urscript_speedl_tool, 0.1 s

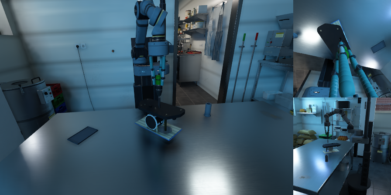R 56 203 720, 0 100 0, -43 0 -90, 35. Base. Camera 512, -2 37 93, 100 5 0

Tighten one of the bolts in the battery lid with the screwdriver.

speedl(in_tool([-0.090, -0.048, 0.008, 0.00, 0.00, 0.00]), a=5)
rq_move(255)
set_base([0.000, 0.000, 0.00])
